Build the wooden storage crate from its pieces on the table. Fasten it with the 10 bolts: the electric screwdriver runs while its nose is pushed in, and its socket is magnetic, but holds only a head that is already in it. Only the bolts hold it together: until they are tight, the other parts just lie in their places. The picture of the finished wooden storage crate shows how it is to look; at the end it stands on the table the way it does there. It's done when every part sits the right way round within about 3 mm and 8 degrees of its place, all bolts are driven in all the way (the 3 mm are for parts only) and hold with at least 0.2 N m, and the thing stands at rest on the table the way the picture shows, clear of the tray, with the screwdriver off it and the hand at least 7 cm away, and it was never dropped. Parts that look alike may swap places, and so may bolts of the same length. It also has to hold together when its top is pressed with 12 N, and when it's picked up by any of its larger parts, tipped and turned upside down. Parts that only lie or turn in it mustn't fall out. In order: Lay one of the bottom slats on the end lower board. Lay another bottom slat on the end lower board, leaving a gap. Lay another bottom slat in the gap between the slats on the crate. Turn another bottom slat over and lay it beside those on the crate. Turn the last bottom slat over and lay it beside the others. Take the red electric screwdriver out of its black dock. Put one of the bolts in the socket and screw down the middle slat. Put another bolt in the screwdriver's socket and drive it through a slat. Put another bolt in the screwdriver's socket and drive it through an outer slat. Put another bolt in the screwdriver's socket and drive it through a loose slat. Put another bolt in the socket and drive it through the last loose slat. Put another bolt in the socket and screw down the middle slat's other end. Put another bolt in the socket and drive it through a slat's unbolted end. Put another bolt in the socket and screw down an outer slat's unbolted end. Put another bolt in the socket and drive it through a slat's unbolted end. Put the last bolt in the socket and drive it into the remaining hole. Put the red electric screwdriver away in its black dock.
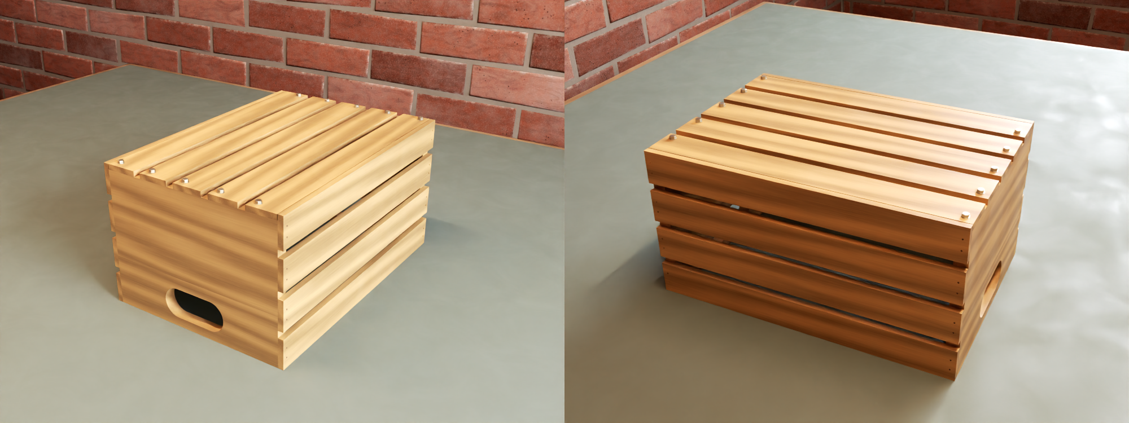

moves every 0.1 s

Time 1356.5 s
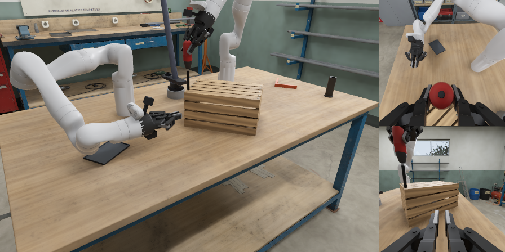C526 R485600478583499556556500417011e366558471 L495551529448579468447500585037e574464620

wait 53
L501507500
hold
hold
hold
hold
hold
hold
hold
hold
L501502500
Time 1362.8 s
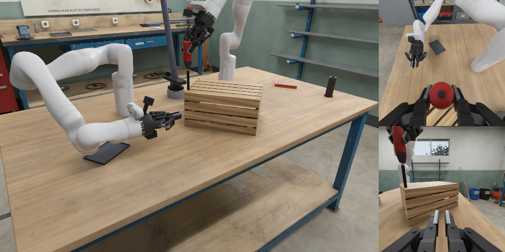C526 R485600478583499556556500417011e366558471 L495551529448579468447500585037e574464620

L501489500
L501478500
L500471499
L505470502
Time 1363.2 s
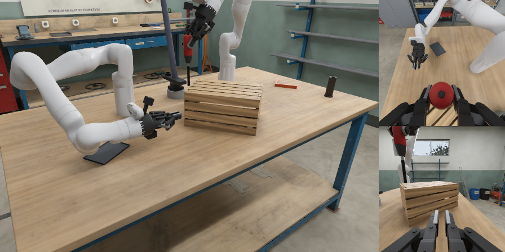C526 R485600478583499556556500417011e366558471 L495544529448579467447500585037e573463623

L522477511500498500500
L539481517499495500500
L546487521500494501500
L548491521500493500500
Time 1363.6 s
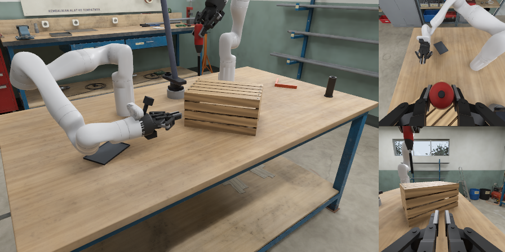C526 R485600478583499556556500417011e366558471 L506536534450579464443501582037e571459639

L549495521501492500500
L549496521501491500500
L549498521501491500500
L549498521500492500500
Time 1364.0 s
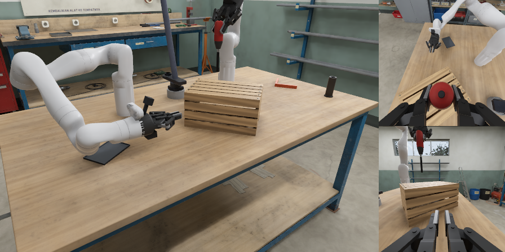C526 R485600478583499556556500417011e366558471 L529534544455579458432501573037e559457655

L549500523500492500500
L551501523501492500500
L550501523501492500500
L550501522501492500500
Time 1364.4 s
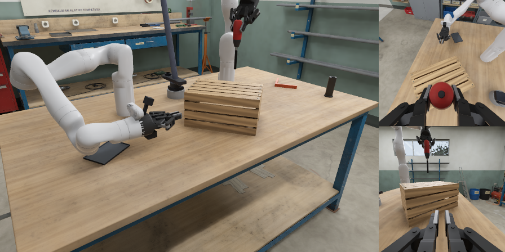C526 R485600478583499556556500417011e366558471 L550534553460579453424501565037e548457661

L549502523500492500500
L550503523500492500500
L549503522501492500500
L548503521501493500500
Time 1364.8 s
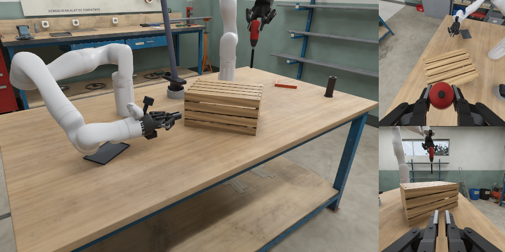C526 R485600478583499556556500417011e366558471 L571535562466579448417501556037e545458660

L549503521500493500500
L549503521500492500500
L548503521500492500500
L548503521500493500500
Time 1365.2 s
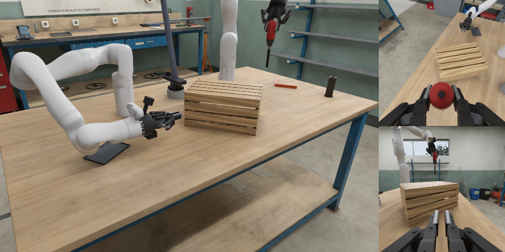C526 R485600478583499556556500417011e366558471 L592536571472579445411501546037e550457658

L548504522501493500500
L547505523501492500500
L547505523500492500500
L547505522500492500500
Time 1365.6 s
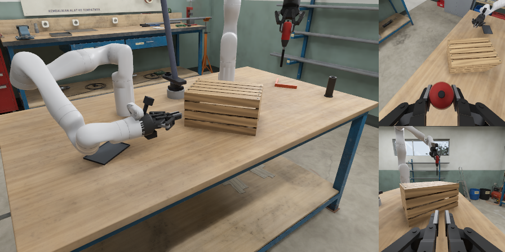C526 R485600478583499556556500417011e366558471 L609538579477579443407500537037e559457656

L547504521500493500500e528502502
L547505521500493500500
L549505522500492500500
L550506522500492500500
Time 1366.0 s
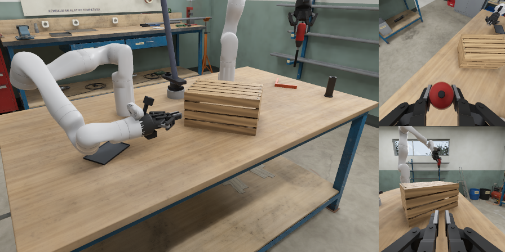C526 R485600478583499556556500417011e366558471 L632541590484579441403500526037e572458657

L549506522500492499500
L547507523500492499500
L547507523500492500500
L547508523500492500500
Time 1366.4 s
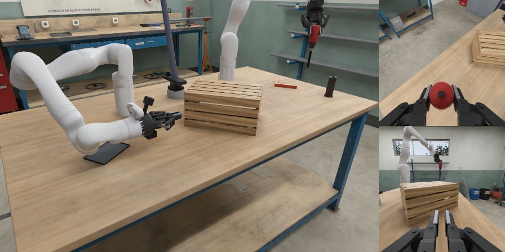C526 R485600478583499556556500417011e366558471 L653544599491579439401500515037e585461658

L547508522500492500500
L548507522500491499500
L548509522500491499500
L547509522499491499500
